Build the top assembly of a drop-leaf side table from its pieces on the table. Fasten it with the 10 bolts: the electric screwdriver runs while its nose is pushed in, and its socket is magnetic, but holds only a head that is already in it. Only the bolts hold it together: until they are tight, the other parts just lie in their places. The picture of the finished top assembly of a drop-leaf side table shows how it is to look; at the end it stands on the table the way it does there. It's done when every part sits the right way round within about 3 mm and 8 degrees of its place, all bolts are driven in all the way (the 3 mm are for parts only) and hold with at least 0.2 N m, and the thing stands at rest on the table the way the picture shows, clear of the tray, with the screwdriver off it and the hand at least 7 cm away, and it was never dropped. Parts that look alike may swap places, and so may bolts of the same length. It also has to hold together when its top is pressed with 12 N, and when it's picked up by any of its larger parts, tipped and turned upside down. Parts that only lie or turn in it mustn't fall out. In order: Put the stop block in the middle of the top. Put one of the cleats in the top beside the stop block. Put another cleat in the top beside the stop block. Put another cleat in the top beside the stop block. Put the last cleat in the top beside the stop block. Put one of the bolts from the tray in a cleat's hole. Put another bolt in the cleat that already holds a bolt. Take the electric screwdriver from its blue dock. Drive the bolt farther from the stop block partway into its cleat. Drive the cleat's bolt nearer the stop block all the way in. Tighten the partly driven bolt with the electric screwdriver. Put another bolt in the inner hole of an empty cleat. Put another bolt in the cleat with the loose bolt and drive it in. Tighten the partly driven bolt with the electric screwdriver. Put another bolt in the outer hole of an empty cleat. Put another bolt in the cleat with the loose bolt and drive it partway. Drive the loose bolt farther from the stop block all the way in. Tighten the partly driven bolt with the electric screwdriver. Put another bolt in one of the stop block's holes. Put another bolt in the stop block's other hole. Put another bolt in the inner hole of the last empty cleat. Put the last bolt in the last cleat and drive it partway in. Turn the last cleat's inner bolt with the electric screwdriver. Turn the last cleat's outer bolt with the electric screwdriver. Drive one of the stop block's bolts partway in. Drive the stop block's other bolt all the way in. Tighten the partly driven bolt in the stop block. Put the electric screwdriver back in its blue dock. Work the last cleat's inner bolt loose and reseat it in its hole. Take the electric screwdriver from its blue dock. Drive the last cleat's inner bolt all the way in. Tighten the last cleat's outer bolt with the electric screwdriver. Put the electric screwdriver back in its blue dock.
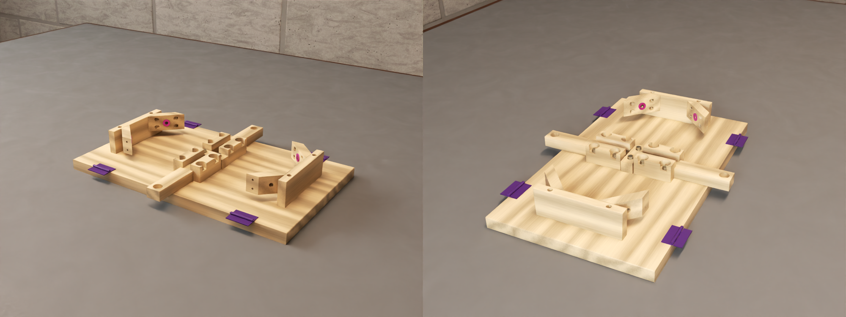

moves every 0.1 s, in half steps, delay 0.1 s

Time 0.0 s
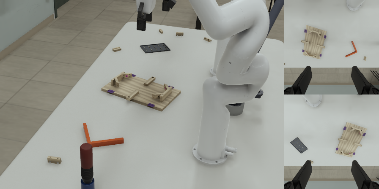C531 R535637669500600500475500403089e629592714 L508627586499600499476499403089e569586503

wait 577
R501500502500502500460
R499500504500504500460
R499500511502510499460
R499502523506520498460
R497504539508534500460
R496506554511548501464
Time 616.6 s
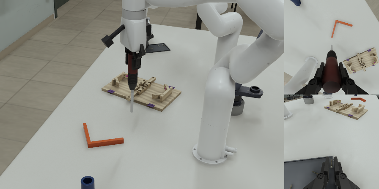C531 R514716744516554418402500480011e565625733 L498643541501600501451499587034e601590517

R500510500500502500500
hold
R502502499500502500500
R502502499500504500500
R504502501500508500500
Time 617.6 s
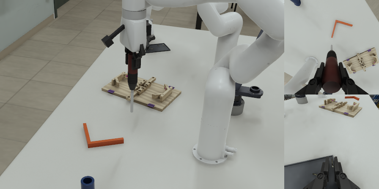C531 R514717744510555417401499488011e567622733 L498643541501600501451499587034e601590517

hold
L500498500
hold
hold
hold
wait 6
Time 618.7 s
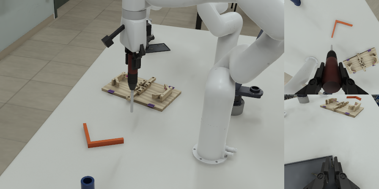C531 R514717744510555417401499487011e566622733 L498643541501600501451499587034e601590517

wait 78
R500498500
hold
R500496500
R502498499500504500500
R504498499500508500500
R504500501502512499500
R504500501502512499500
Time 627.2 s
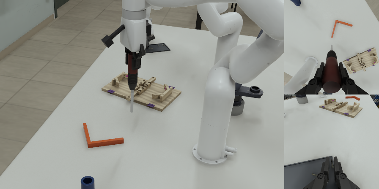C531 R515717744507555417400499491011e568620733 L498643541501600501451499587034e601590517

R504498501500514500500
R507502502500514500500
R504500501500514500500
R504498501501514502500
R506500500500514500500
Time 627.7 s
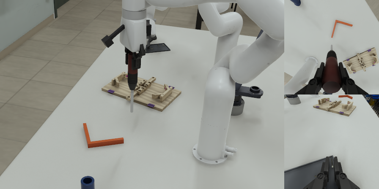C531 R516717744496555417400500504011e571616732 L498643541501600501451499587034e601590517

R505500503500514500500
R501500497498510501500
R502500499498508501500
R500500500500506500500
R502500499
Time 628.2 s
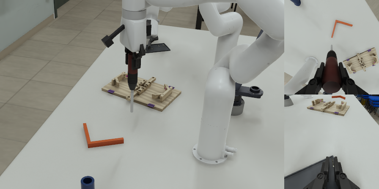C531 R517717744489555417401499513011e573614732 L498643541501600501451499587034e601590517

hold
hold
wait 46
R502500499
hold
R504500501
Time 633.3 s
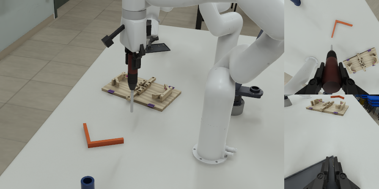C531 R517717744488555417401500514011e573613731 L498643541501600501451499587034e601590517

R506500500
R506500500
R506500498
R506500500
hold
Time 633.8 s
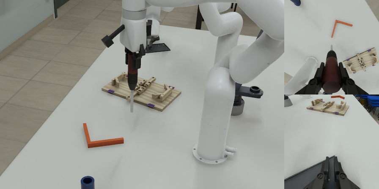C531 R518717744488555417401500514011e574613731 L498643541501600501451499587034e601590517

R505500503
R504500501
R506500500
R506500498
hold
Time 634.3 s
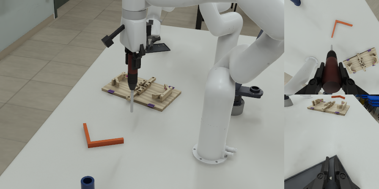C531 R520717744488555417401500514011e574612731 L498643541501600501451499587034e601590517

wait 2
R500498500
R500494500
R501492502
R500492500
hold
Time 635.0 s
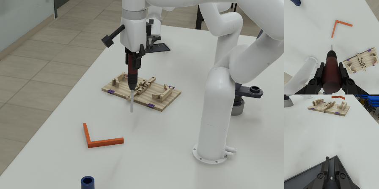C531 R520716744488555417401500514011e575612731 L498643541501600501451499587034e601590517

R496496499
R491498499500498500500
R487498500
R489498499
R492498500498500501500
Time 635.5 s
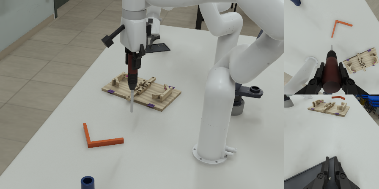C531 R518715744489555417401499513011e574612731 L498643541501600501451499587034e601590517

R492498500
R496500499
hold
hold
hold
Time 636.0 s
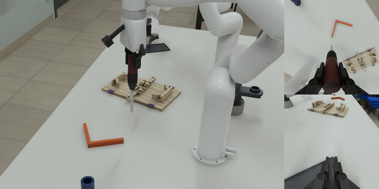C531 R517715744489554417401499513011e574613731 L498643541501600501451499587034e601590517

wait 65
R498500501500496500500
R498502501500494500500
R495504497502488499500
R493506498502482499500
R491504499500478500500
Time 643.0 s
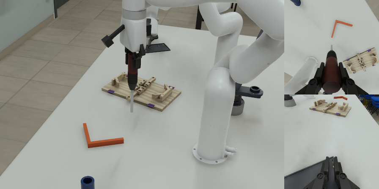C531 R516715744496555417400499504011e572615732 L498643541501600501451499587034e601590517

R494506502500480500500
R496504499500486500500
R495502497500492500500
R500504500
R500506500
